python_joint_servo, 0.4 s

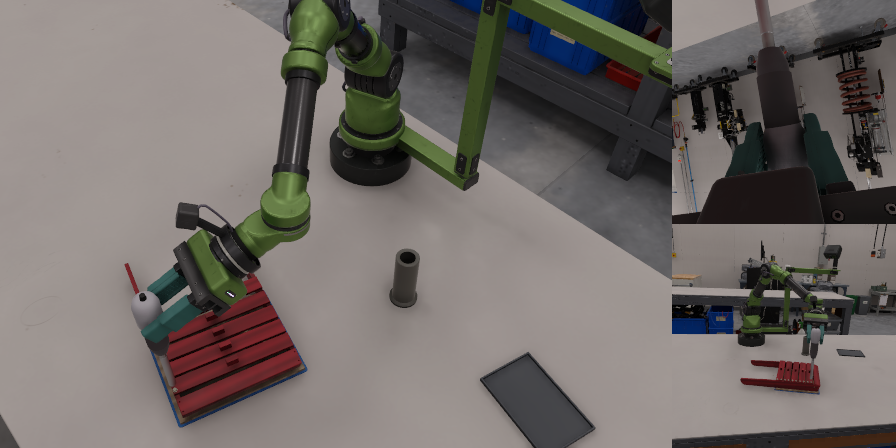R joints -20 37 19 84 -106 57 -90, 599 212 220, 86 -22 -46, 25 97 0, 35. Camera 744 731 910, -45 -51 -73, -75 67 0
arm.servo_j([-0.346, 0.649, 0.326, 1.465, -1.848, 0.992, -1.567])
arm.gripper.move(0.035)

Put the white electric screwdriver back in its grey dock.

arm.servo_j([-0.364, 0.621, 0.338, 1.424, -1.765, 1.070, -1.614])
arm.gripper.move(0.001)
